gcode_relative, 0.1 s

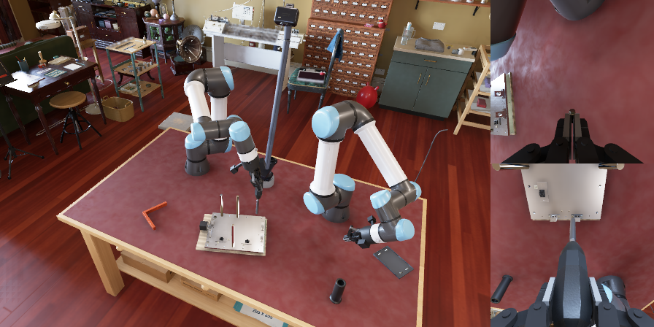R 368 103 319, -11 30 -95, -94 -34 0, 32. L 314 518 121, -23 -62 -75, -10 78 -62, 1. Camera 1371 488 1252, -72 -33 -61, -42 91 2

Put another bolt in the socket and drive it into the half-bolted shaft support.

T1 G91 G1 X-4.8 Y22.9 Z3.8 A0.5 B0.0 C0.0 S22.3
T2 G91 G1 X3.2 Y-14.2 Z1.4 A-1.6 B3.5 C1.1 S0.0
